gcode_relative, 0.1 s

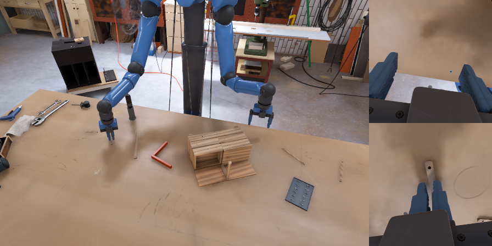R 635 -308 22, 4 -6 -100, 56 -82 7, 10. L 375 511 98, 0 1 -100, 0 -100 -1, 94. Base. Camera 1397 368 948, -72 -21 -67, -27 96 -1

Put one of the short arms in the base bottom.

T1 G91 G1 X-0.2 Y-0.3 Z-1.9
